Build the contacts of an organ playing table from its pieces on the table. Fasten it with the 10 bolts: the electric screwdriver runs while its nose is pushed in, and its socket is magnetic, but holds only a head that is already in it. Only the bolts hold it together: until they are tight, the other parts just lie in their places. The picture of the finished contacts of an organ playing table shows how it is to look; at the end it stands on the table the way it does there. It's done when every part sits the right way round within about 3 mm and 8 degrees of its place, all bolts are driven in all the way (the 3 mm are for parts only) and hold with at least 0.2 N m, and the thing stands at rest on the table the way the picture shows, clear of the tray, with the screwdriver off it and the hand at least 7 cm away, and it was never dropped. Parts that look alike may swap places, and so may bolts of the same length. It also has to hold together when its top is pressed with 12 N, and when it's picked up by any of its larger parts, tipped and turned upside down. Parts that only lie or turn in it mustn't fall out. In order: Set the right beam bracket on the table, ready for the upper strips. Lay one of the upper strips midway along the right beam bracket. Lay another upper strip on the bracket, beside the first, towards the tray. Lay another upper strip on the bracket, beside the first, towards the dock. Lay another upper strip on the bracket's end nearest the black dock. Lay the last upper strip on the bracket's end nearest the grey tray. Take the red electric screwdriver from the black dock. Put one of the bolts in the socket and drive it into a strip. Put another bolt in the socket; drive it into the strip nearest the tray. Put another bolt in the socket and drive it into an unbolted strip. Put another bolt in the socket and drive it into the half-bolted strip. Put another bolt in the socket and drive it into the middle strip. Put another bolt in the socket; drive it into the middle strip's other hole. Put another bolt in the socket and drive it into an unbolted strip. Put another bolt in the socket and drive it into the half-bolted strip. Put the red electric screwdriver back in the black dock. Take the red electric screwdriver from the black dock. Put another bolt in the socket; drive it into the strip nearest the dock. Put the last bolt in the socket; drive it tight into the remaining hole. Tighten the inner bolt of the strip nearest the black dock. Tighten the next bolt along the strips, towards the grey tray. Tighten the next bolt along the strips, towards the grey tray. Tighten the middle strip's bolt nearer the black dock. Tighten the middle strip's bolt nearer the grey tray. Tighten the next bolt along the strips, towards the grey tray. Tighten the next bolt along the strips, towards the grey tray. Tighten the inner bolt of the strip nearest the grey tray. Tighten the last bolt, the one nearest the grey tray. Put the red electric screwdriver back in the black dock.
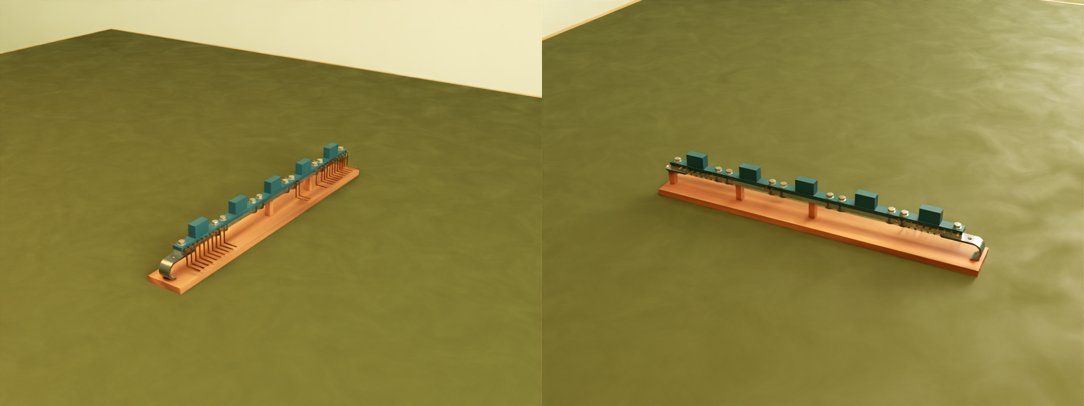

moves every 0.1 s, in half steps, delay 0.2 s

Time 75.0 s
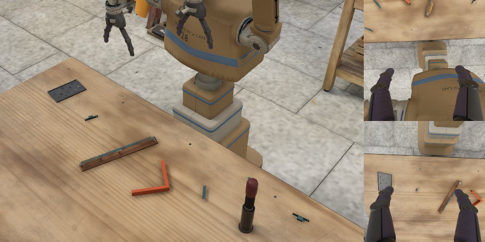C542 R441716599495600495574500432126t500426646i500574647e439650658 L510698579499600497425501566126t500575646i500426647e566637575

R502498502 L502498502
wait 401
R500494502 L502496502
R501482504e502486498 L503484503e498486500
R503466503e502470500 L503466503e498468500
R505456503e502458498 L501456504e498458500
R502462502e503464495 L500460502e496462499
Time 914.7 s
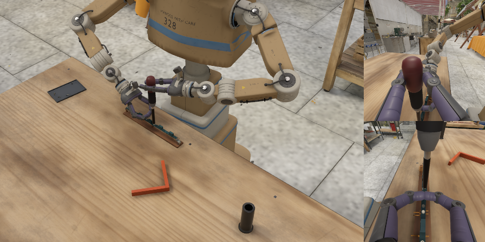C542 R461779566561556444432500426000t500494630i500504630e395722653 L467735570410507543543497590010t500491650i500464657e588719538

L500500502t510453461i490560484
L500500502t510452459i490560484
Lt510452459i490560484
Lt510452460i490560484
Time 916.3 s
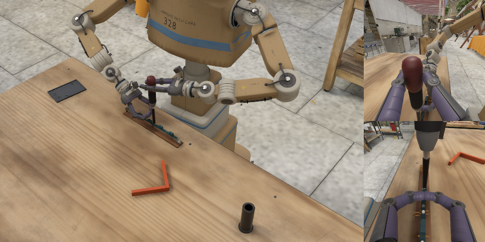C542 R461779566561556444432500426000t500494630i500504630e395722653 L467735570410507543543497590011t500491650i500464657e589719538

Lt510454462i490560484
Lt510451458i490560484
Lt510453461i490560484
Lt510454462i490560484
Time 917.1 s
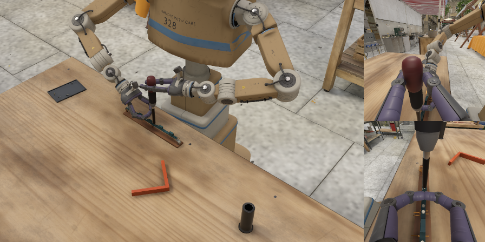C542 R461779566561556444432500426000t500494630i500504630e395722653 L467735570410507543543497590011t500491650i500464657e589719538

L497480503t510453461i490560484
L495480503t510452460i490560484
L494482501t510453462i490560484
L496486501t510451458i490560484
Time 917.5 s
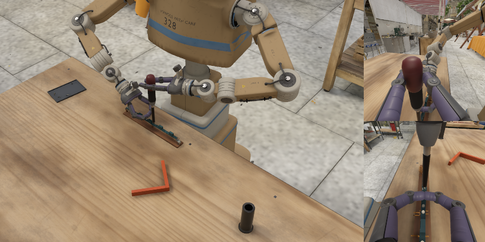C542 R461779566561556444432500426000t500494630i500504630e395722653 L467733570410507543543497590011t500491650i500464657e588718538

L498490502t510452460i490560484
Lt510453461i490560484
L500494502t510451458i490560484
Lt510451458i490560484
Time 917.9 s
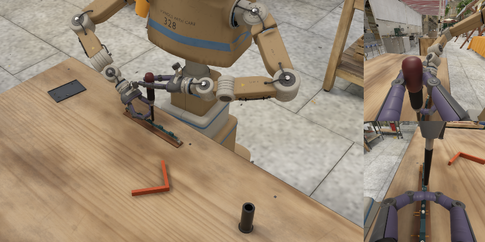C542 R461779566561556444432500426000t500494630i500504630e395722653 L466731570410507543543497590011t500491650i500464657e588718537

Lt510451458i490560484
Lt510453461i490560484
Lt510454462i490560484
Lt510452459i490560484
Lt510452460i490560484
Lt510451457i490560484
Lt510453461i490560484
Lt510451458i490560484
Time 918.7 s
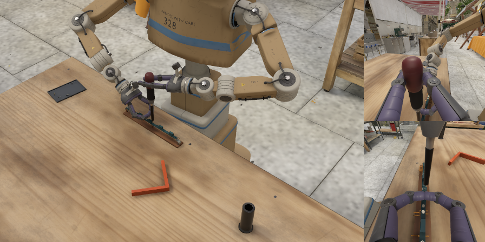C542 R461779566561556444432500426000t500494630i500504630e395722653 L466731570410507543543497590011t500491650i500464657e588718537

Lt510452459i490560484
Lt510454462i490560484
Lt510451458i490560484
Lt510452460i490560484
Lt510452458i490560484
Lt510453461i490560484
Lt510450457i490560484
Lt510452460i490560484
Lt510451458i490560484
Lt510453461i490560484
Lt510450457i490560484
Lt510453461i490560484
Lt510453461i490560484
Lt510451458i490560484
Lt510453461i490560484
Lt510450457i490560484
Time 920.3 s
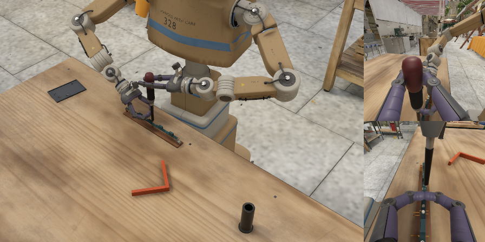C542 R461779566561556444432500426000t500494630i500504630e395722653 L466731570410507543543497590011t500491650i500464657e588718537

Lt510452459i490560484
Lt510453461i490560484
Lt510450457i490560484
Lt510451458i490560484
Lt510454462i490560484
Lt510451458i490560484
Lt510453461i490560484
Lt510454462i490560484
Lt510452458i490560484
Lt510451458i490560484
Lt510453461i490560484
Lt510452458i490560484
Lt510454462i490560484
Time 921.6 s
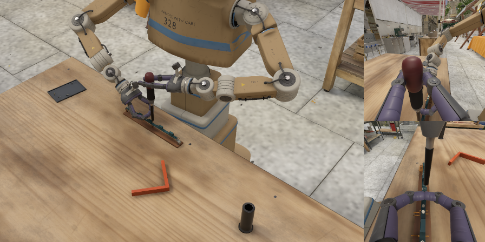C542 R461779566561556444432500426000t500494630i500504630e395722653 L466731570410507543543497590010t500491650i500464657e588718537

Lt510451458i490560484
Lt510453460i490560484
Lt510452459i490560484
Lt510451458i490560484
Lt510453460i490560484
Lt510451457i490560484
Lt510453460i490560484
Lt510451458i490560484
L500498502t510451457i490560484
L502502502t510454461i490560484
L504506501t510452459i490560484
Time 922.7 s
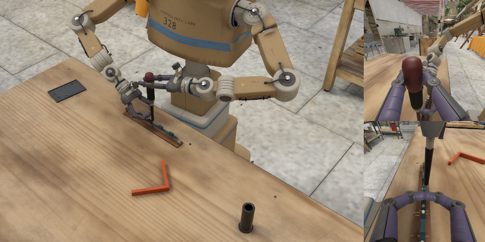C542 R461779566561556444432500426000t500494630i500504630e395722653 L466731570410507543543497590010t500491649i500464657e588718537

L504510501t510452458i490560484e500498498
L504510501t510452460i490560484
L502508502t510452459i490560484
Lt510452460i490560484
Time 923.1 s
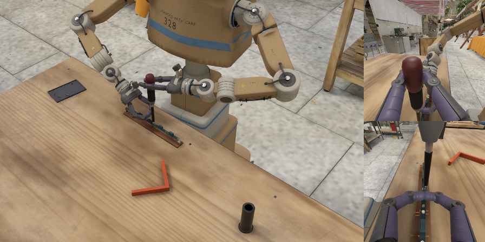C542 R461779566561556444432500426000t500494630i500504630e395722653 L467733569410507543543497590010t500490649i500464657e588718538

Lt510453462i490560484
Lt510451458i490560484
Lt510452460i490560484
Lt510453461i490560484
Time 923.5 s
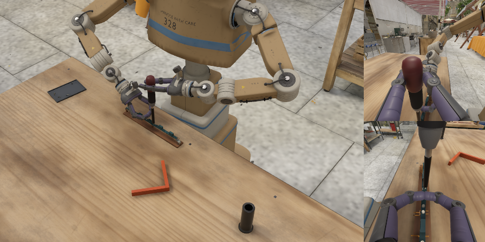C542 R461779566561556444432500426000t500494630i500504630e394722653 L467734569410507543543497590011t500491650i500464657e588718538

Lt510451458i490560484
Lt510451458i490560484
Lt510453461i490560484
Lt510451458i490560484
Lt510452459i490560484
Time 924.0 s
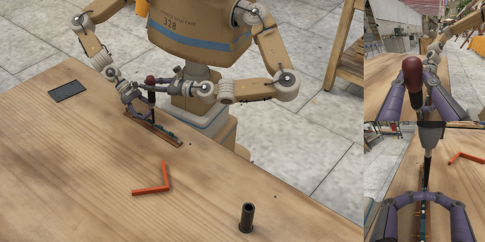C542 R461779566561556444432500426000t500494630i500504630e394722653 L467734569410507543543497590010t500491650i500464657e588718538

Lt510453461i490560484
Lt510451458i490560484
Lt510452460i490560484
Lt510454462i490560484
Lt510451458i490560484
Lt510453461i490560484
Lt510451457i490560484
Lt510452458i490560484
Lt510454462i490560484
Lt510452459i490560484
Lt510451457i490560484
L501500504t510453461i490560484
L501502504t510451458i490560484
L501502504t510452460i490560484
L500500502t510454462i490560484
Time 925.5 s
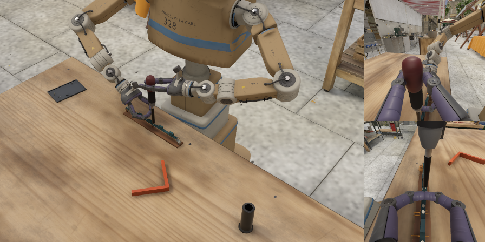C542 R461779566561556444432500426000t500494630i500504630e394722653 L467734569410507543543497590010t500491650i500464657e588718538

Lt510451458i490560484
L501496504t510453460i490560484
L503496505t510454462i490560484
Lt510452459i490560484
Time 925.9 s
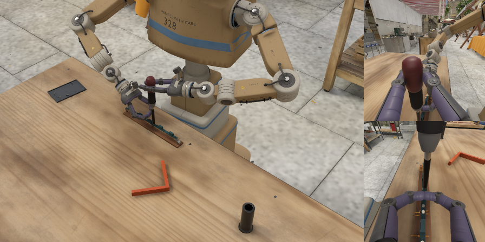C542 R461779566561556444432500426000t500494630i500504630e394722653 L467735569410507543543497590010t500491650i500464657e588719538

L503498503t510451457i490560484
L503498503t510453461i490560484
Lt510451458i490560484
Lt510453461i490560484
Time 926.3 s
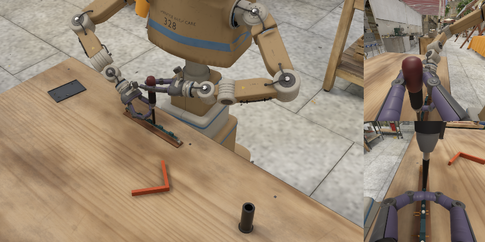C542 R461779566561556444432500426000t500494630i500504630e394722653 L467735570410507543543497590010t500491649i500464657e588719538

Lt510452459i490560484
Lt510452460i490560484
Lt510451458i490560484
Lt510452460i490560484
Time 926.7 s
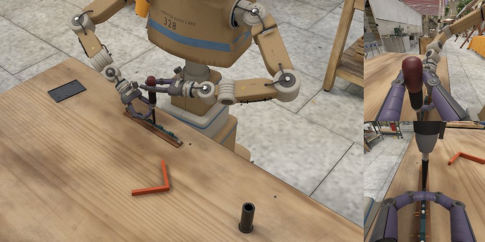C542 R461779566561556444432500426000t500494630i500504630e394722653 L468735570410507543543497590010t500491650i500464657e589719538

Lt510453461i490560484
Lt510450457i490560484
Lt510451458i490560484
Lt510453461i490560484
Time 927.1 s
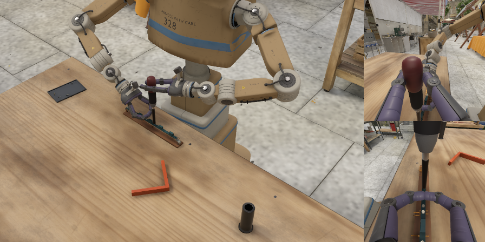C542 R461779566561556444432500426000t500494630i500504630e394722653 L468735570410507543543497590011t500491650i500464657e589719538

Lt510452459i490560484
Lt510452460i490560484
Lt510454461i490560484
Lt510452458i490560484
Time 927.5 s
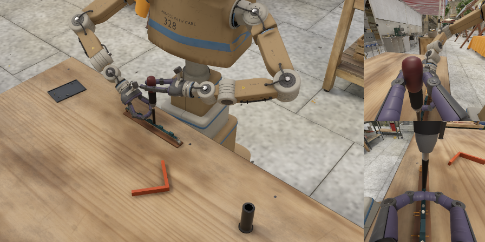C542 R461779566561556444432500426000t500494630i500504630e394722653 L467735570410507543543497590010t500491650i500464657e589719538

Lt510453461i490560484
Lt510454462i490560484
Lt510454461i490560484
Lt510451457i490560484
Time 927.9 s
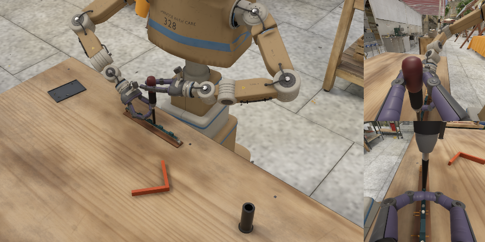C542 R461779566561556444432500426000t500494630i500504630e394722653 L467735570410507543543497590010t500490649i500464657e589719538

Lt510452458i490560484
Lt510451457i490560484
Lt510453460i490560484
Lt510452459i490560484
Lt510452458i490560484
Lt510454461i490560484
Lt510452458i490560484
Lt510451457i490560484
Lt510451457i490560484
Lt510455463i490560484
Lt510453460i490560484
Lt510454462i490560484
Lt510454461i490560484
Lt510454462i490560484
Lt510454461i490560484
Lt510454462i490560484
Lt510454461i490560484
Lt510454462i490560484
Lt510454461i490560484
Lt510454462i490560484
Lt510454461i490560484
Lt510454462i490560484
Lt510454461i490560484
Lt510454462i490560484
Lt510454461i490560484
L500498502t510454462i490560484
L501502504t510454461i490560484
L501506504t510454462i490560484
Lt510454461i490560484
Lt510454462i490560484
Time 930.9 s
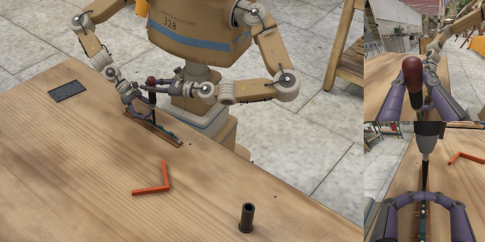C542 R461779566561556444432500426000t500494630i500504630e394722653 L468736570410507543543497590010t500490649i500464657e588719538

Lt510454461i490560484
Lt510454462i490560484
Lt510454461i490560484
Lt510454462i490560484
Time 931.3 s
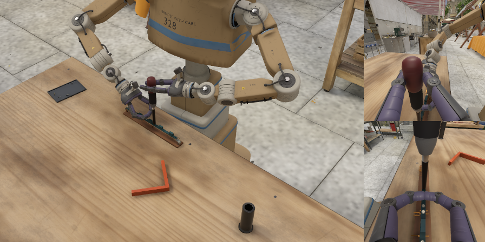C542 R461779566561556444432500426000t500494630i500504630e394722653 L467736570410507543543497590010t500490649i500464657e588719538

Lt510454461i490560484
Lt510454462i490560484
Lt510454461i490560484
Lt510454462i490560484
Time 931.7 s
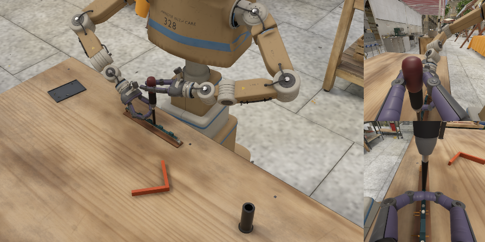C542 R461779566561556444432500426000t500494630i500504630e394722653 L467736570410507543543497590010t500490649i500464657e588719538

Lt510454461i490560484
Lt510454462i490560484
Lt510454461i490560484
Lt510454462i490560484
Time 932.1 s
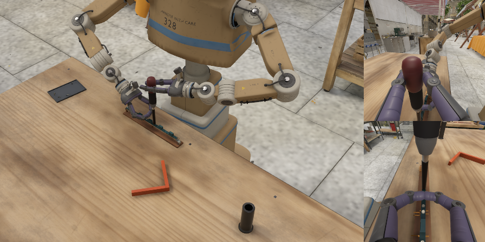C542 R461779566561556444432500426000t500494630i500504630e394722653 L467736570410507543543497590010t500490649i500464657e588719538

Lt510454461i490560484
Lt510454462i490560484
Lt510454461i490560484
Lt510454462i490560484
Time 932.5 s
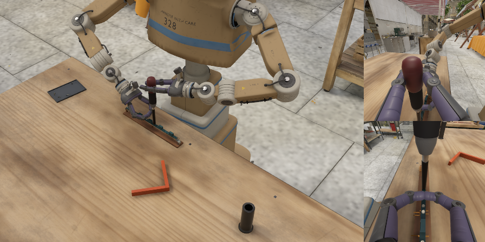C542 R461779566561556444432500426000t500494630i500504630e394722653 L467736570410507543543497590010t500490649i500464657e588719538

Lt510454461i490560484
Lt510454462i490560484
Lt510454461i490560484
Lt510454462i490560484
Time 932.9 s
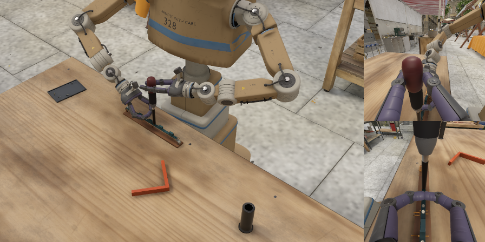C542 R461779566561556444432500426000t500494630i500504630e394722653 L467736570410507543543497590010t500490649i500464657e588719538

Lt510454461i490560484
Lt510454462i490560484
Lt510454461i490560484
Lt510454462i490560484
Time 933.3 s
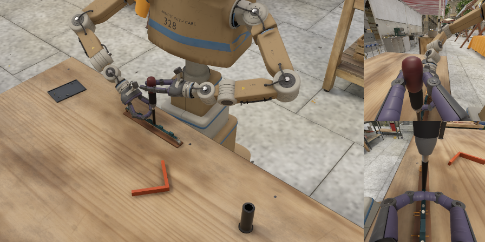C542 R461779566561556444432500426000t500494630i500504630e394722653 L467736570410507543543497590010t500490649i500464657e588719538

Lt510454461i490560484
Lt510454462i490560484
Lt510454461i490560484
Lt510454462i490560484
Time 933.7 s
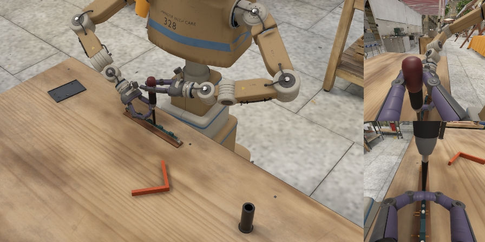C542 R461779566561556444432500426000t500494630i500504630e394722653 L467736570410507543543497590010t500490649i500464657e588719538

Lt510454461i490560484
Lt510454462i490560484
Lt510454461i490560484
Lt510454462i490560484
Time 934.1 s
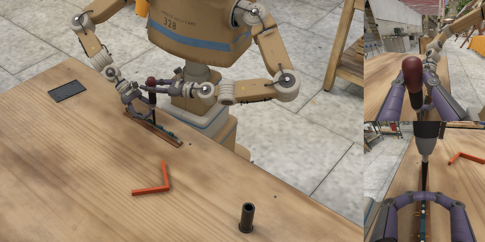C542 R461779566561556444432500426000t500494630i500504630e394722653 L467736570410507543543497590010t500490649i500464657e588719538

Lt510454461i490560484
Lt510454462i490560484
Lt510454461i490560484
Lt510454462i490560484
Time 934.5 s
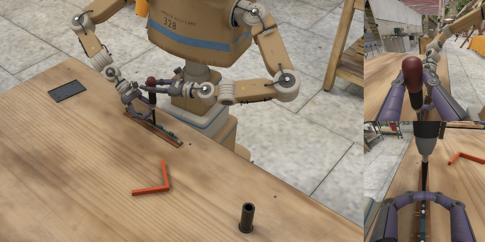C542 R461779566561556444432500426000t500494630i500504630e394722653 L467736570410507543543497590010t500490649i500464657e588719538

Lt510454461i490560484
Lt510454462i490560484
Lt510454461i490560484
Lt510454462i490560484
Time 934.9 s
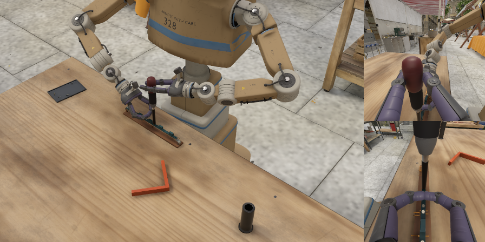C542 R461779566561556444432500426000t500494630i500504630e394722653 L467736570410507543543497590010t500490649i500464657e588719538

Lt510454461i490560484
Lt510454462i490560484
Lt510454461i490560484
Lt510454462i490560484
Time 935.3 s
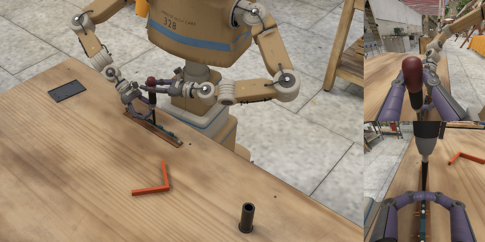C542 R461779566561556444432500426000t500494630i500504630e394722653 L467736570410507543543497590010t500490649i500464657e588719538

Lt510454461i490560484
Lt510454462i490560484
Lt510454461i490560484
Lt510454462i490560484
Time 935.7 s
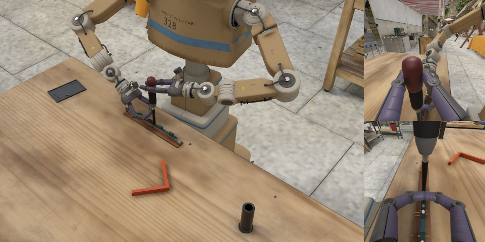C542 R461779566561556444432500426000t500494630i500504630e394722653 L467736570410507543543497590010t500490649i500464657e588719538

Lt510454461i490560484
L500502502t510454462i490560484
L500504502t510454461i490560484
L500506502t510454462i490560484
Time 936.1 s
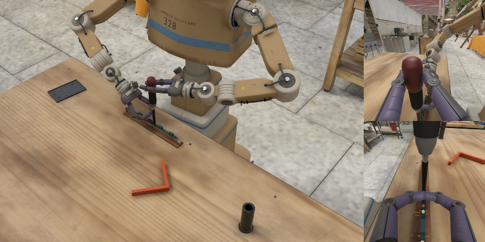C542 R461779566561556444432500426000t500494630i500504630e394722653 L467736570410507543543497590010t500490649i500464657e588719538

L500506502t510454461i490560484
L500506502t510454462i490560484
Lt510454461i490560484
Lt510454462i490559484
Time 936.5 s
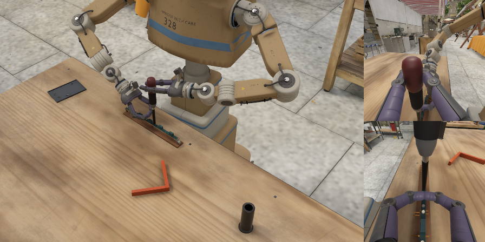C542 R461779566561556444432500426000t500494630i500504630e394722653 L467737570410507543543497590010t500490649i500464657e588719538

Lt510454461i489560484
Lt510454462i489559484
Lt510454461i489559484
Lt510454462i489559484
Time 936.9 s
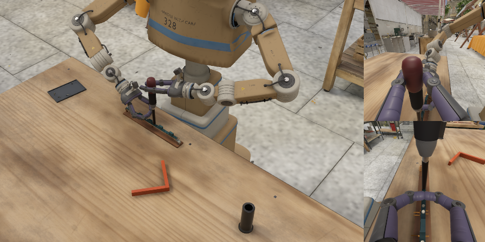C542 R461779566561556444432500426000t500494630i500504630e394722653 L467737570410507543543498590010t500490649i500464657e588719538

Lt510454461i489558485
Lt510454462i489558485
Lt510454461i489558485
Lt510454462i489558485
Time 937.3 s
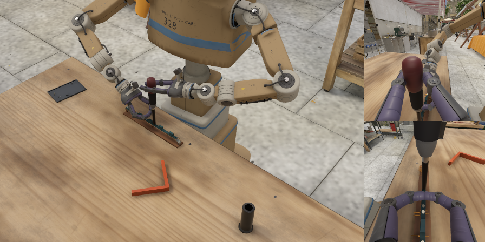C542 R461779566561556444432500426000t500494630i500504630e394722653 L467737570410507543543498590009t500490649i500464657e588719538

Lt510454461i489558485
Lt510454462i489558485
Lt510454461i489558485
Lt510454462i489558485
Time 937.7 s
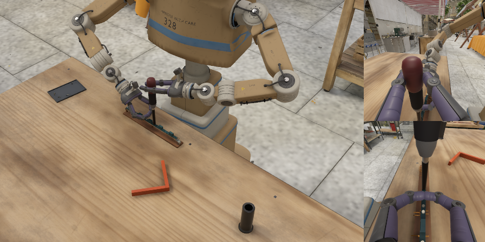C542 R461779566561556444432500426000t500494630i500504630e394722653 L467737570410507543543497590010t500490649i500464657e588719538

Lt510454461i489558485
Lt510454462i489558485
Lt510454461i489558485
Lt510454462i489558485
